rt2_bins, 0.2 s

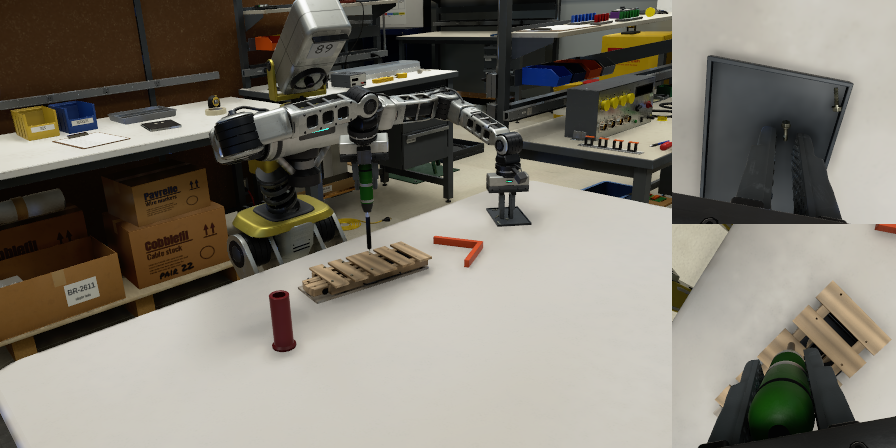R 320 -23 980, -19 18 -97, 67 74 0, 31. L 360 473 778, 0 0 -100, -67 -74 0, 14. Base. Camera 1396 -961 1398, -74 58 -34, 63 77 -7

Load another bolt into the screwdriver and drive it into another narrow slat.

0 128 128 126 128 128 128 206 128 128 127 128 128 128 223 128 128 128
